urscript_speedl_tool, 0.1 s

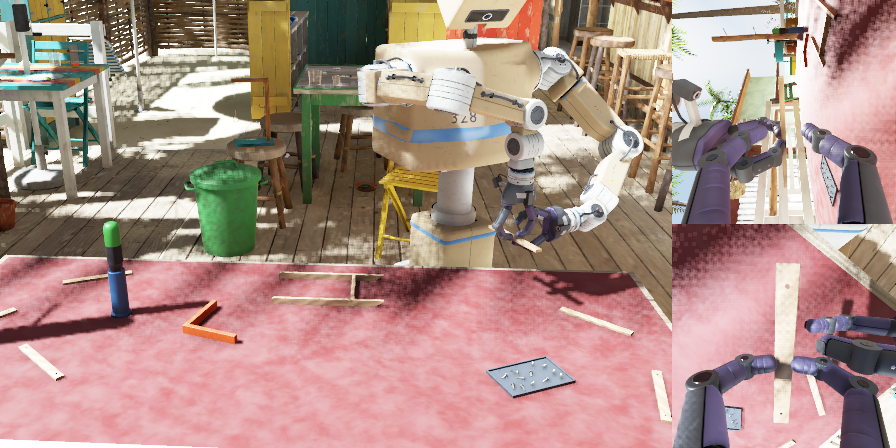R 430 677 1587, 0 100 0, 89 0 46, 13, tips 0 -15 129, 0 14 130. L 451 673 1631, -89 0 -46, 0 100 0, 36, tips 0 27 146, 0 -26 147. Base. Camera 828, 0 37 93, 100 0 0

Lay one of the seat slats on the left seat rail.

speedl(in_tool([0.000, 0.000, 0.000, 0.00, 0.00, 0.00]), a=5) # right
rq_move(255) # right
set_thumb([0.000, 0.000, 0.000]) # right
set_index([0.000, 0.000, 0.000]) # right
speedl(in_tool([-0.003, 0.002, 0.039, 0.00, 0.00, 0.00]), a=5) # left
rq_move(183) # left
set_thumb([0.000, 0.000, 0.000]) # left
set_index([0.000, 0.000, 0.000]) # left
set_base([0.000, 0.000, 0.00])
